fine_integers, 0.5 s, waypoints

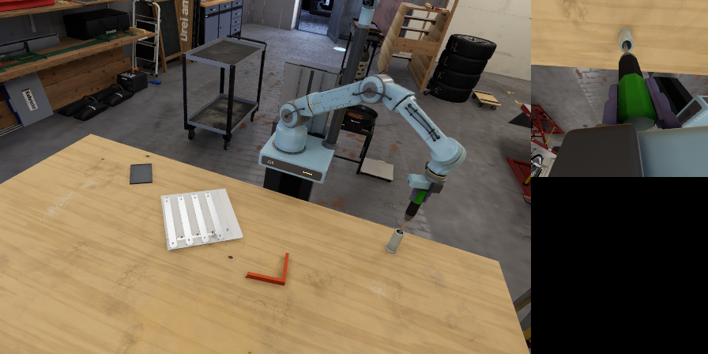R 361 571 1031, 0 0 -100, 30 -95 0, 33. Base. Camera 1406 257 1691, -79 -20 -58, -33 93 12
36138,57085,103108,31045,4712,-47,3258,0,0,0

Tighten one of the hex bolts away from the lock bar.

37569,50011,107222,31018,4989,-13,25,0,-1,-1
